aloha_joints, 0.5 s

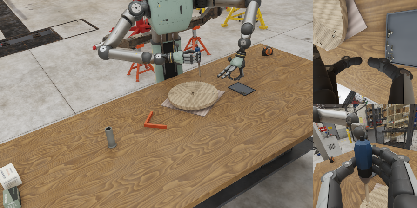R joints 36 52 -64 120 -5 13 149, 485 30 1030, 29 96 4, 95 -28 -11, 25, tips 0 -23 145, 23 20 147, 0 19 146, -23 19 146. L joints 87 54 -105 96 -48 6 49, 586 219 853, 20 -40 -90, -6 91 -41, 9, tips 0 14 129, 23 -99 133, 0 -13 131, -23 -100 132. Torso joints 724. Base. Camera 2112 -591 1801, -83 17 -53, 27 96 -11
[1.520, 0.934, -1.834, 1.676, -0.843, 0.104, 0.853, 0.07, 0.000, 0.014, 0.129, 0.023, -0.099, 0.133, 0.000, -0.013, 0.131, -0.023, -0.100, 0.132, 0.626, 0.911, -1.115, 2.090, -0.079, 0.218, 2.608, 0.20, 0.000, -0.023, 0.145, 0.023, 0.020, 0.147, 0.000, 0.019, 0.146, -0.023, 0.019, 0.146, 0.724, 0.000, 0.000, 0.000]

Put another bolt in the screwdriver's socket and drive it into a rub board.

[1.522, 0.824, -1.844, 1.531, -1.017, -0.012, 1.549, 0.08, 0.000, 0.015, 0.129, 0.023, -0.103, 0.129, 0.000, -0.013, 0.131, -0.023, -0.103, 0.129, 0.759, 0.834, -1.220, 1.946, -0.245, 0.442, 2.467, 0.08, 0.000, 0.007, 0.132, 0.023, 0.002, 0.140, 0.000, 0.001, 0.139, -0.023, -0.001, 0.137, 0.722, 0.000, 0.000, 0.000]
